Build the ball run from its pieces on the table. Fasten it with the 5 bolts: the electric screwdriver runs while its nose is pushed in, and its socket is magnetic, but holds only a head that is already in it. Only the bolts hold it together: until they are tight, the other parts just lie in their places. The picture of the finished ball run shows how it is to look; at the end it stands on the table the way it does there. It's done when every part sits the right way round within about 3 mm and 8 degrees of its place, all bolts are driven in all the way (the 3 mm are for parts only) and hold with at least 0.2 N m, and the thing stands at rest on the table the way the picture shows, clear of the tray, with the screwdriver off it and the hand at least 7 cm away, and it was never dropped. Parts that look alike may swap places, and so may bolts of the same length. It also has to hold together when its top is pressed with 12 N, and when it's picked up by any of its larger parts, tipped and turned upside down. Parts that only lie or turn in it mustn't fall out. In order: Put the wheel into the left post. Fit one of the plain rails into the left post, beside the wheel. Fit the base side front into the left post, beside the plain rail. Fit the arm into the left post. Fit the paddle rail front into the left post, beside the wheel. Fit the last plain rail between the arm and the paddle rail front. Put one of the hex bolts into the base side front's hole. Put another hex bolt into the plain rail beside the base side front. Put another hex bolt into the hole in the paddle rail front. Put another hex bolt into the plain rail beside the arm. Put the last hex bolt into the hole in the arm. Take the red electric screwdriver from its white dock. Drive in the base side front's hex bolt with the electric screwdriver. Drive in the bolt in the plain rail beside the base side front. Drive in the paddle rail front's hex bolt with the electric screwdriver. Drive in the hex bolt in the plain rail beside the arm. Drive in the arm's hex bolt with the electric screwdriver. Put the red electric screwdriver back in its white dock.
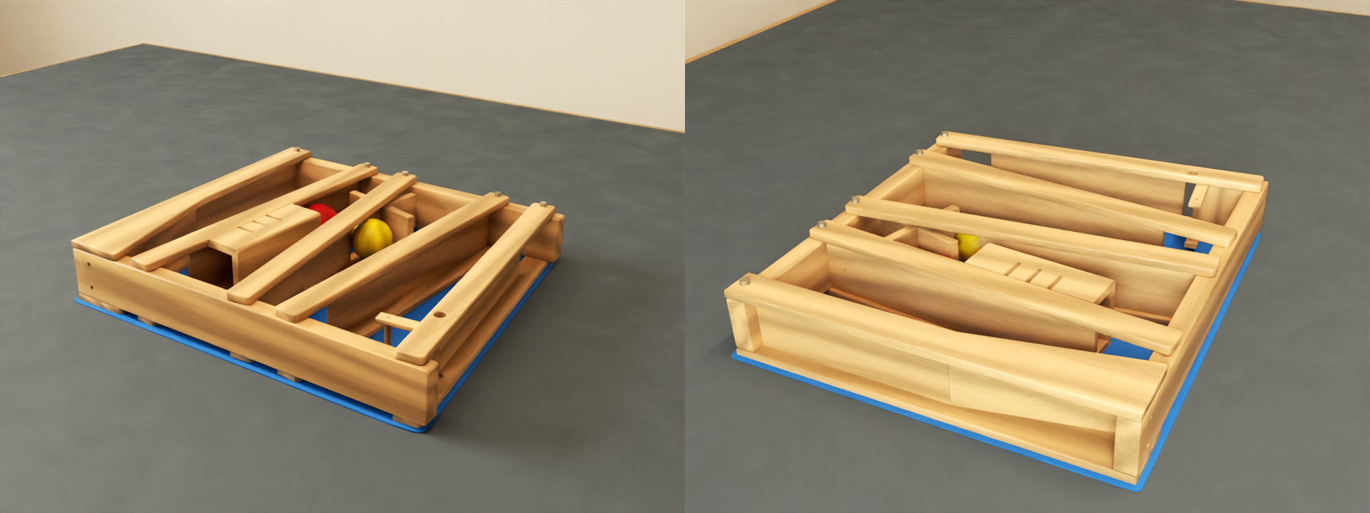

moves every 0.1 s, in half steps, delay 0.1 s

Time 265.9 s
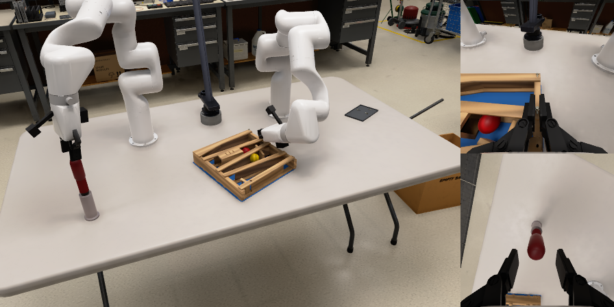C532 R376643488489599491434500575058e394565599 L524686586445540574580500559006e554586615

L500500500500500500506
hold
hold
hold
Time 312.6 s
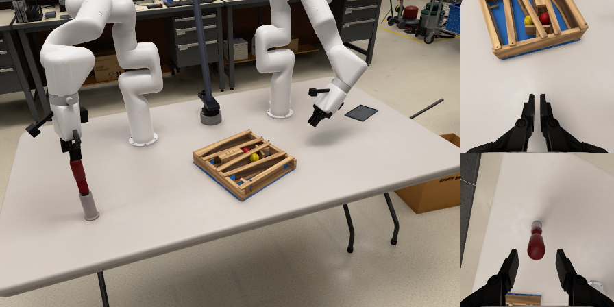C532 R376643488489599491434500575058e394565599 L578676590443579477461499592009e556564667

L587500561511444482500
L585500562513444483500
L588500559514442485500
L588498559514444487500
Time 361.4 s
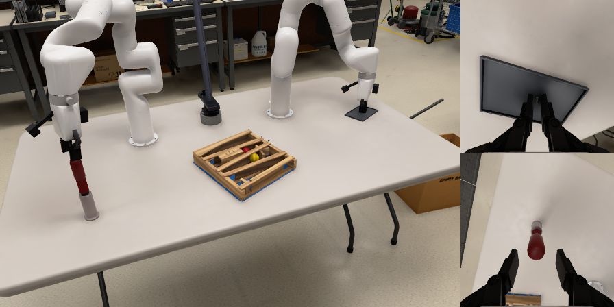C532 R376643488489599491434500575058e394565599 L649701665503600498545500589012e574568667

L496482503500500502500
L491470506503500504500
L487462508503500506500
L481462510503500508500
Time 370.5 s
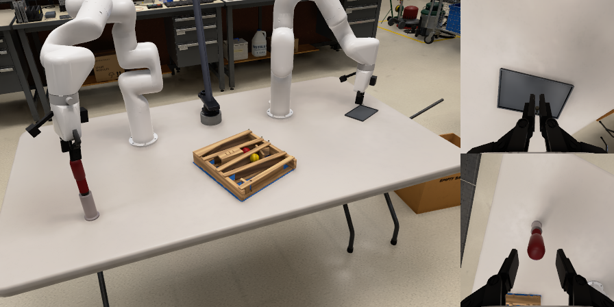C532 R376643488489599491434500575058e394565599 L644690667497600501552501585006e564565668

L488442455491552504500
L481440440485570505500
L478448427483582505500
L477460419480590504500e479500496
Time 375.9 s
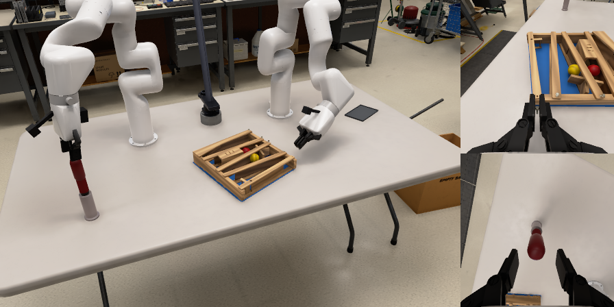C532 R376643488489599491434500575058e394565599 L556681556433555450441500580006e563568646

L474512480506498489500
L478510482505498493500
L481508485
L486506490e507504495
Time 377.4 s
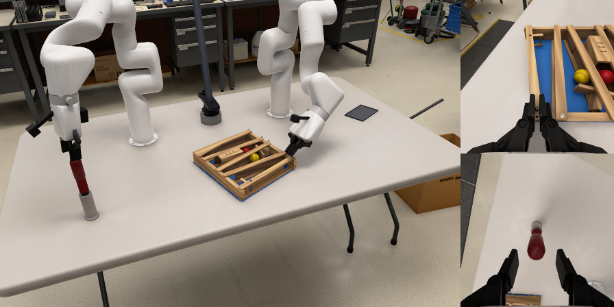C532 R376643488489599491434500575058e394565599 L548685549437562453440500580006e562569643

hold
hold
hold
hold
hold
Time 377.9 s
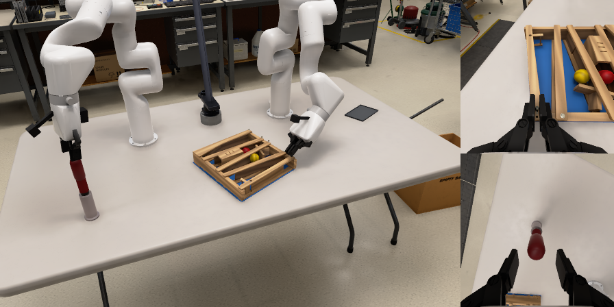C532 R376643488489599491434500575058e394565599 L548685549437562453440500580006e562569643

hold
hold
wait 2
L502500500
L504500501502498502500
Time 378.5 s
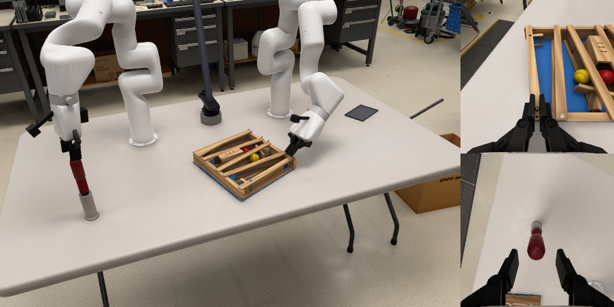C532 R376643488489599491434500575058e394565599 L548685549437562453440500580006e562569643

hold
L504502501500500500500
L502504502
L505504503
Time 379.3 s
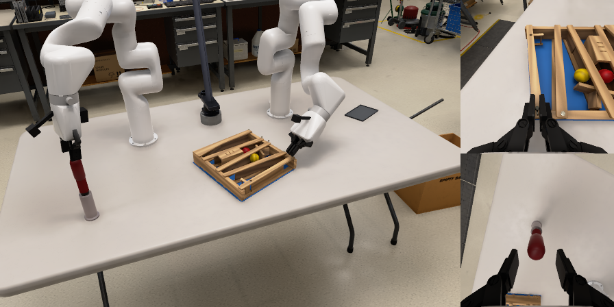C532 R376643488489599491434500575058e394565599 L549685550437562453440500580006e562569643

L500502502
L501502504
L503502504498500502500
L505502503497500505500
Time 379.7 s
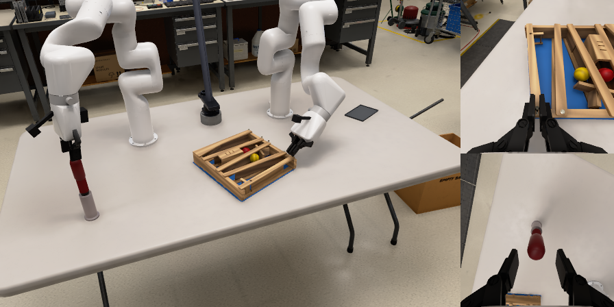C532 R376643488489599491434500575058e394565599 L549686550437562453440500580006e562569643

L505502503495500507500
L505504503494500509500
L504502501492500512500
L504502501492500514500
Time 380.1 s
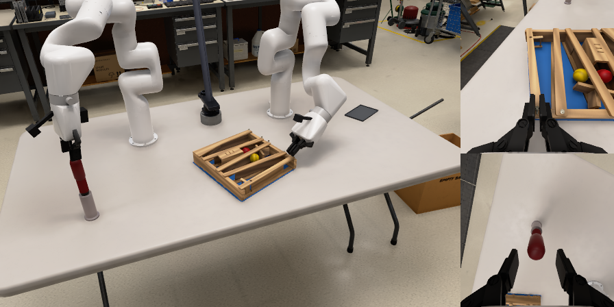C532 R376643488489599491434500575058e394565599 L549686551434556451440500580006e564570642

L504504501490500514500
L504504501490500514500
L505504503490498514500
L505504503492498512500
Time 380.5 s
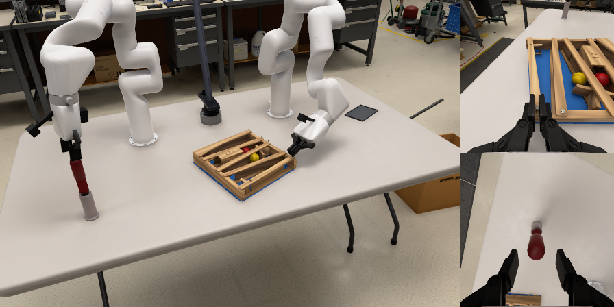C532 R376643488489599491434500575058e394565599 L550686551428545447440499580006e569572639

L503504504495500505500
L502502502
hold
hold
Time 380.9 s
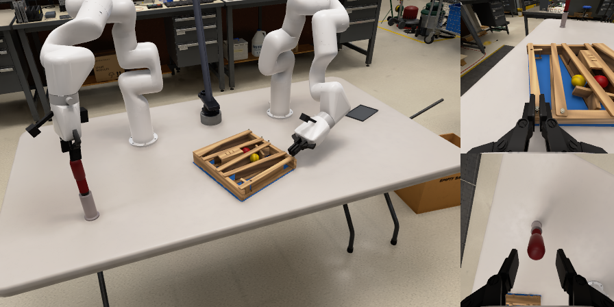C532 R376643488489599491434500575058e394565599 L551686551426539445440499580006e571573638

hold
hold
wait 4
L502502500500500500515
L502502500500500500506
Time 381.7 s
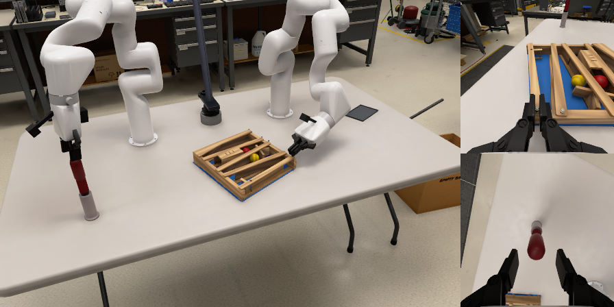C532 R376643488489599491434500575058e394565599 L551686551426539445440499580006e571573638

L502502500
hold
hold
hold
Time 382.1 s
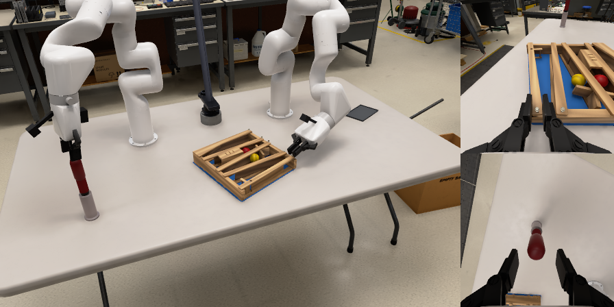C532 R376643488489599491434500575058e394565599 L551686551426539445440499580012e571574637

L500496500
L500492500
L505486503502500498500
L514480510505500493500
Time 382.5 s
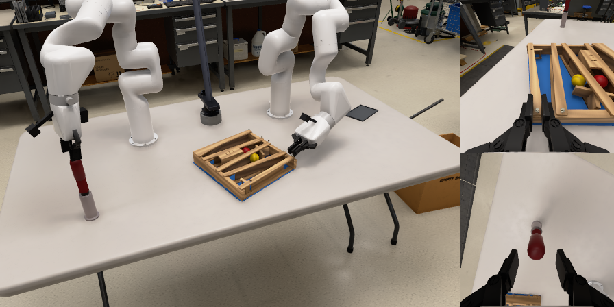C532 R376643488489599491434500575058e394565599 L551685551426539445440499580012e571573638

L525474516510500486500
L531470523516500479500
L531472525518500476500
L528476521516500479500
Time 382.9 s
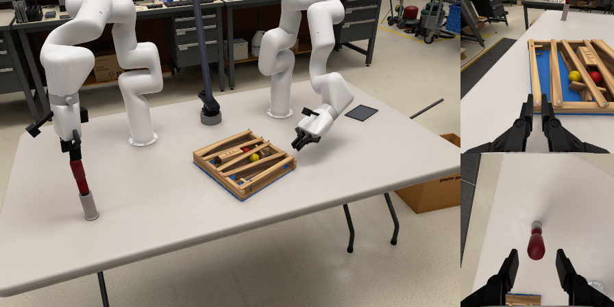C532 R376643488489599491434500575058e394565599 L555681555430550448440499580012e565569645

L517490517512500488500
L509492506
hold
hold
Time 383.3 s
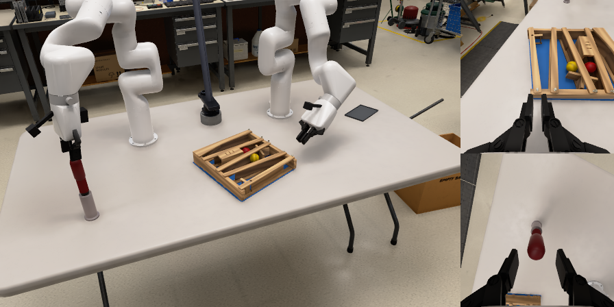C532 R376643488489599491434500575058e394565599 L559677558436560452440499580012e560566652

hold
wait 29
R500504500
R502510500
R504522501
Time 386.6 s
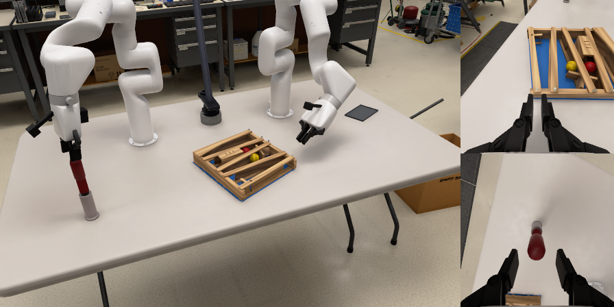C532 R376643488489599491434500575058e394565599 L560677558436560453440499580012e560566652

R506536501
R504550501
R500554502
R498550500
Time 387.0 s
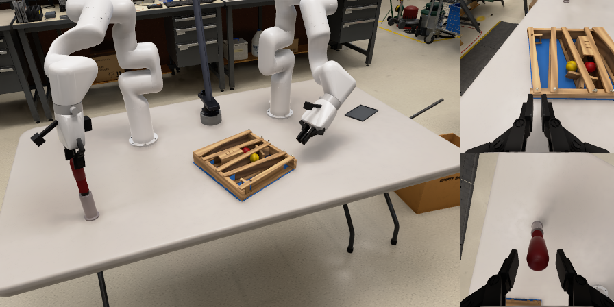C532 R377652488489599491434499575058e394565598 L560677558436560453440499580012e560566651

R498542500
R498530500
R498516500
hold
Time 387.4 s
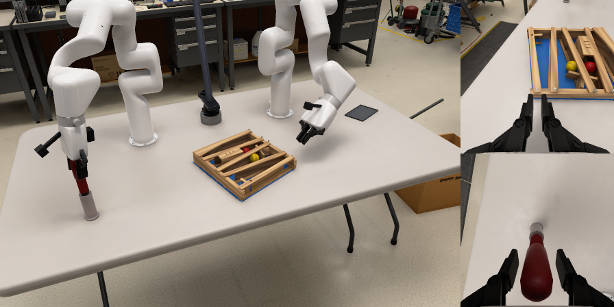C532 R377660489489599491434499575058e395566595 L560677558436560453440499580012e560566651

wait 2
R502500500
hold
R500500500500500500460
R500500500500500500460
R500500500500500500460
hold
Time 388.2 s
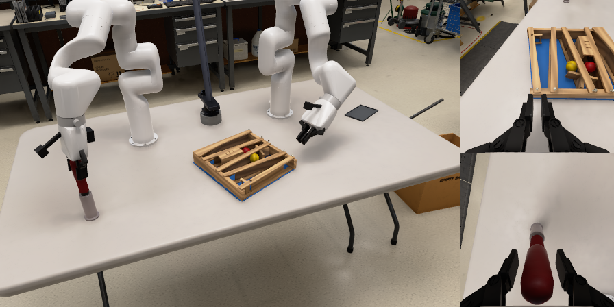C532 R377660488489599491434500575057e395566595 L560677558436560453440499580012e560566651

R500500500500500500460
R500500500500500500460
hold
hold
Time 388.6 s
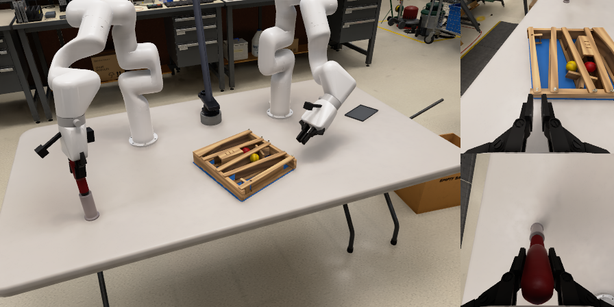C532 R377660488489599491434500575034e395566595 L560677558436560453440499580012e560566651

R500498500
R500496498
R500488498
R500474498
R498456498
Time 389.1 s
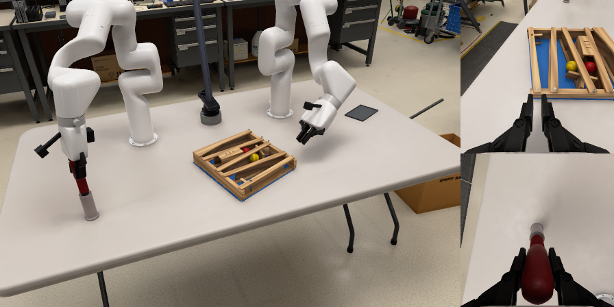C532 R377660488489599491434499575034e395566595 L560677558436560453440499580012e560566651

R498440498
R500430500
R502420498
R504418497
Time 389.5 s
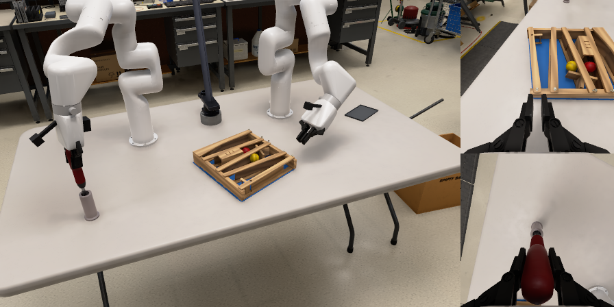C532 R377648488489599491434500575034e394565598 L560677558436560453440499580012e560566651

R502422498
R502430500
R502450500
R502468500
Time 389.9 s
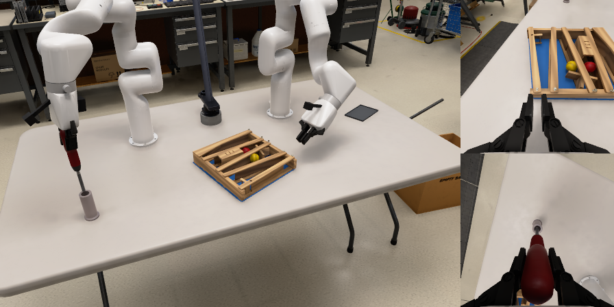C532 R377632488489599491434500575034e394565600 L560677558436560453440499580012e560566651

hold
hold
R498498500
hold
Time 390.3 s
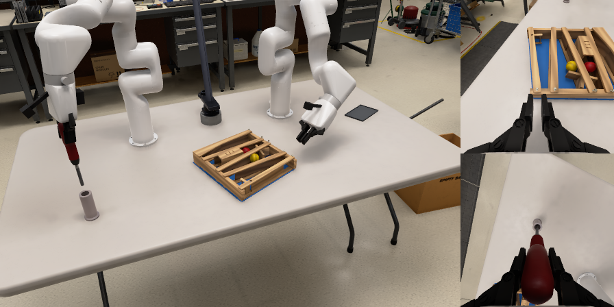C532 R377629488489599491434500575034e394565600 L560677558436560453440499580012e560566651

hold
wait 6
R502498500
R511498504500494500500
R527498511500488500500
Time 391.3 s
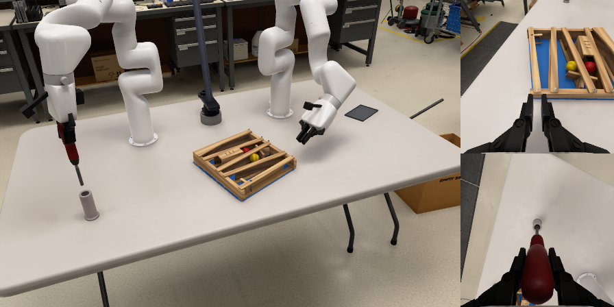C532 R377628488489599491434500575034e394565600 L560677558436560453440499580012e560566651

R549498522500480500500
R567500532500474500500
R585502541500466500500
R594502546500462500500
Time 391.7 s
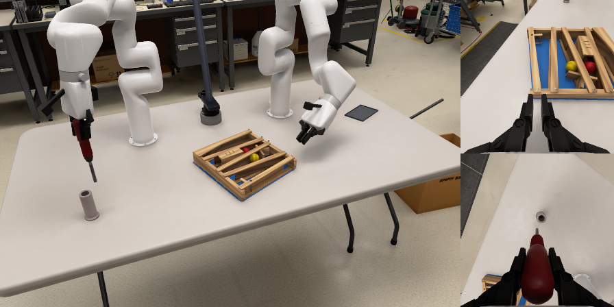C532 R388629493490599489423500563034e393564606 L560677558436560453440499580012e560566651

R600504549500460500500
R595504550502460500500
R590504548502460500500e482502534
R593498550500460498500
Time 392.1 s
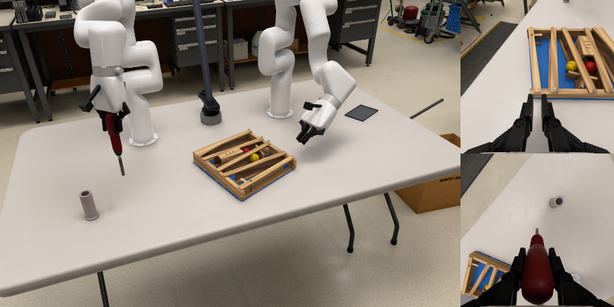C532 R408630503494599487408499538034e392564615 L560677558436560453440499580012e560566651

R593496554500460498500
R588494557500460500500
R591496561502460500500
R593498562502460500500
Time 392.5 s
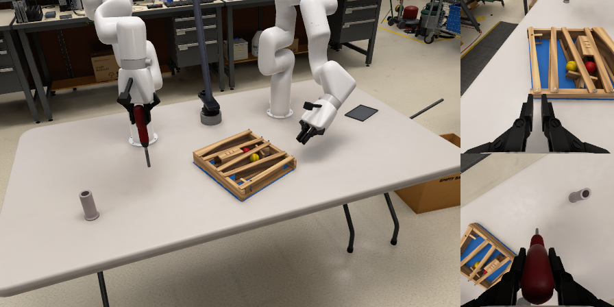C532 R427630515498599485400499510034e388565622 L560677558436560453440499580012e560566651

R589500563500460500500
R584498560500462500500
R585498564500460500500
R581504566500462500500
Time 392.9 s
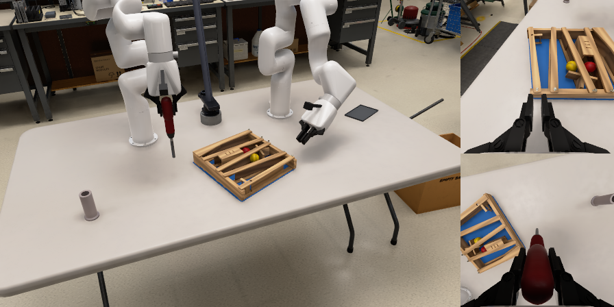C532 R446630528502599486402499481034e385566625 L560677558436560453440499580012e560566651

R586500570500462498500
R589500575502460500500
R581500575500460500500
R573502576500462500500
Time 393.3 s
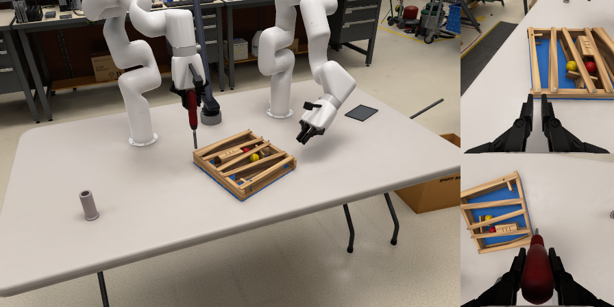C532 R464630543506599487412499453034e384566626 L560677558436560453440499580012e560566651

R571502578500460500500
R573500578500460500500
R571498578502460498500
R572498580502460498500
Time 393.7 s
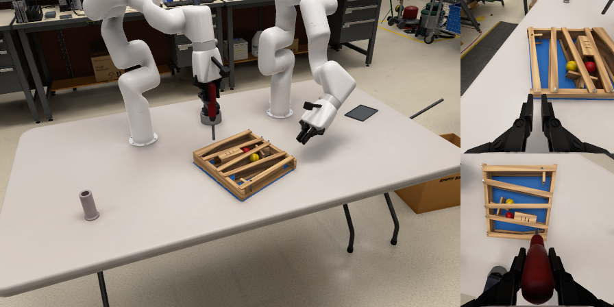C532 R480631560509599489428499430034e384566625 L560677558436560453440499580012e560566651

R572498582500460500500
R571498587500460500500
R564500584500460500500
R560504582500460500500
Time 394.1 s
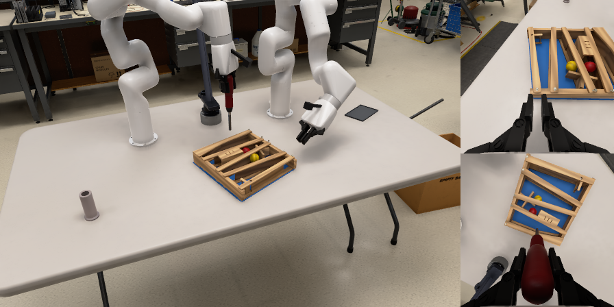C532 R494631577512599493452499412034e387565622 L560677558436560453440499580012e560566652

R558502585500458498500
R558502585500460498500
R553510576500464498500
R540522562500472500500
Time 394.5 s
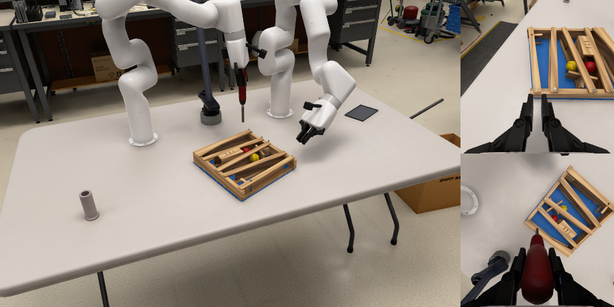C532 R507632595514599496480499402034e393564619 L560677558436560453440499580012e560566652

R526526540502480500500
R515524524502488500500
R506520509
R501514504
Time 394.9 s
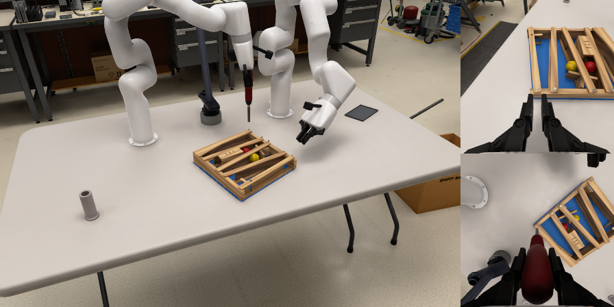C532 R512638603514599499493500400034e397564616 L560677558436560453440499580012e560566652

R500502500
hold
hold
R500498498
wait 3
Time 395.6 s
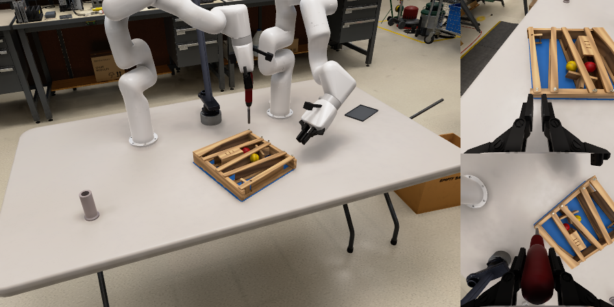C532 R512639603514599499493500400034e398564616 L560677558436560453440499580012e560566651

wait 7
R498502502
R498508502
R498516502
R498522502
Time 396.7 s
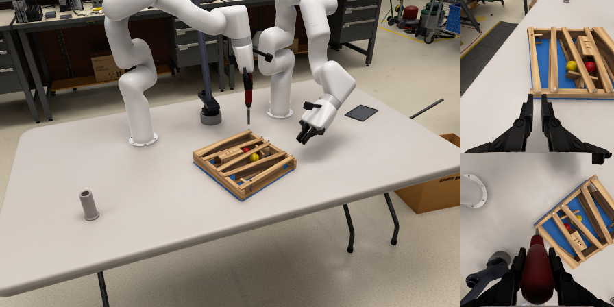C532 R512640603514599499493500400034e398564616 L560677558436560453440499580012e560566651

R498522502
R500516500
R500510500
R500508500
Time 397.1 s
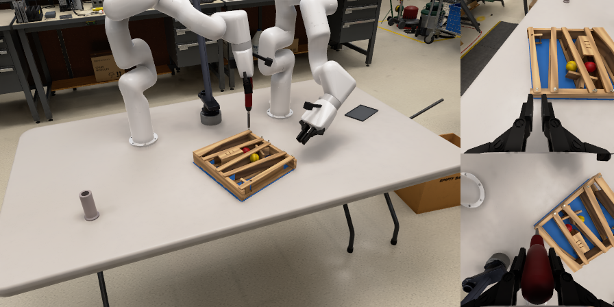C532 R512645604514599499493500400034e398564616 L560677558436560453440499580012e560566651

R502502500
hold
R502500500
hold
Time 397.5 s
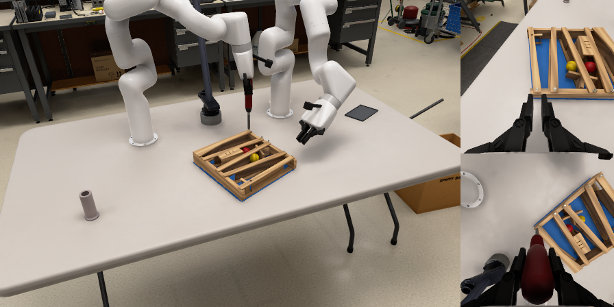C532 R512646604514599499493500400034e399564616 L560677558436560453440499580012e560566651

hold
R498500502
R498500500
hold
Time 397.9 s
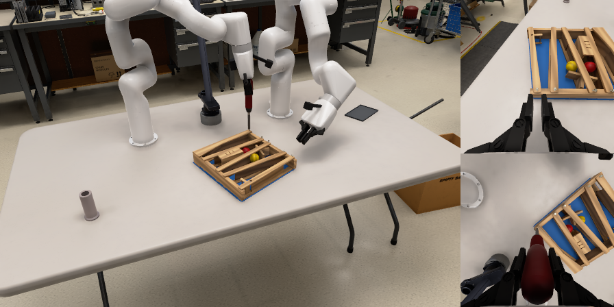C532 R512646604514599498493500400034e399564616 L560677558436560453440499580012e560566651

R500502498
hold
hold
R500502500
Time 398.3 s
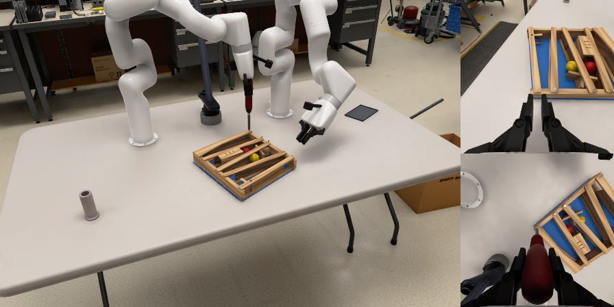C532 R512646603514599498493500400034e399564616 L560677558436560453440499580012e560566651

hold
hold
hold
hold
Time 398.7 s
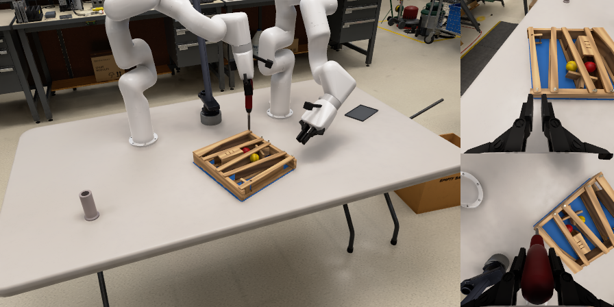C532 R512646603514599498493500400034e399564616 L560677558436560453440499580012e560566651

hold
R498504500
R498508498
R500510498
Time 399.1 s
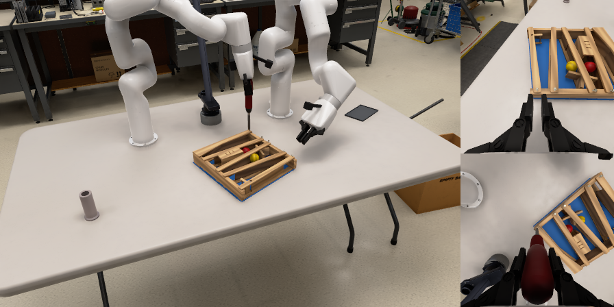C532 R512646603514599498493499400034e399564616 L560677558436560453440499580012e560566651

R500510498
R498510500
R496510503
R497510505
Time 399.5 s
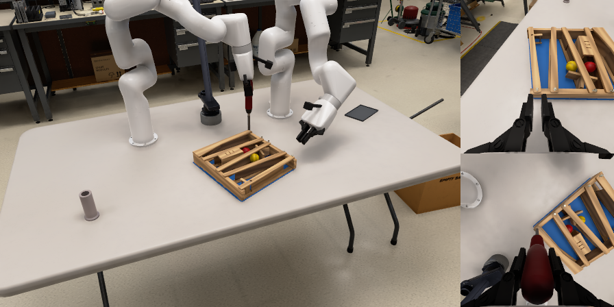C532 R512647603515599498492500400034e399564616 L560677558436560453440499580012e560566651

R496510503
R494512503
hold
R494512501
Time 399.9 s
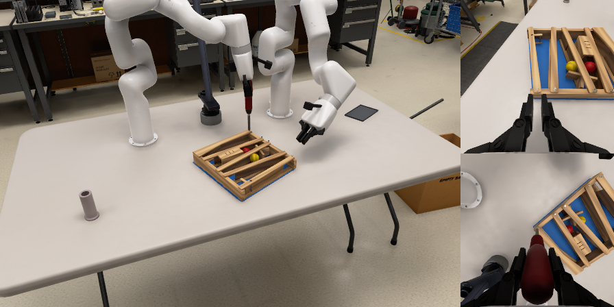C532 R511647603515599498493499400034e399564616 L560677558436560453440499580012e560566651

R494512499
R496514499
R498512498501500504500
R498514498
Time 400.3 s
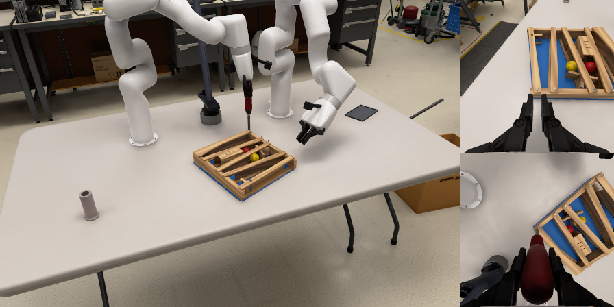C532 R511648603516599498493499400034e398564616 L560677558436560453440499580012e560566651

hold
R498514498
hold
R498514500
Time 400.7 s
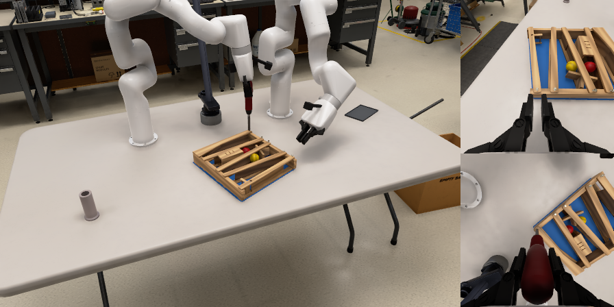C532 R512648603515599498493500400034e399564616 L560677558436560453440499580012e560566651

R498514502
R496514503
hold
hold
